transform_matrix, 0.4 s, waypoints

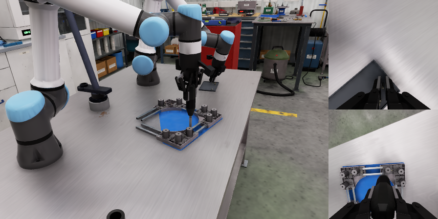R 519 -99 945, 0 1 -100, -34 -94 -1, 34. L 453 518 797, -30 23 -92, 59 81 1, 8. Camera 791 -895 1283, -39 81 -43, 91 41 -4
right matrix: 0.939 -0.343 0.002 0.519 -0.343 -0.939 0.012 -0.099 -0.003 -0.012 -1.000 0.945; gripper: 0.034
left matrix: -0.748 0.590 -0.303 0.453 0.543 0.807 0.232 0.518 0.381 0.009 -0.924 0.797; gripper: 0.008

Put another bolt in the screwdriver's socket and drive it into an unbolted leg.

right matrix: 0.939 -0.343 0.000 0.519 -0.343 -0.939 0.011 -0.099 -0.003 -0.010 -1.000 0.945; gripper: 0.025
left matrix: -0.748 0.592 -0.301 0.454 0.545 0.806 0.232 0.517 0.380 0.009 -0.925 0.788; gripper: 0.009
